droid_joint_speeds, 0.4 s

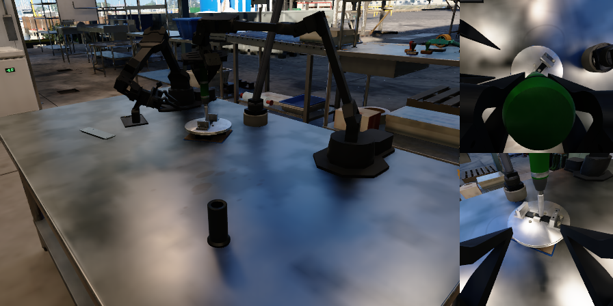R joints 36 40 71 55 100 61, 320 -75 119, -77 44 -46, 50 87 -2, 64. L joints 64 23 64 15 80 -47, 237 -17 206, -13 -31 -94, -94 35 2, 30. Camera 915 945 438, -58 -71 -40, -77 64 -3

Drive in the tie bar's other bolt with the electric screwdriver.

[0.00, 0.00, 0.00, 0.00, 0.00, 0.00, 0.04, 0.00, 0.01, 0.00, 0.00, 0.00, 0.00, 0.70]
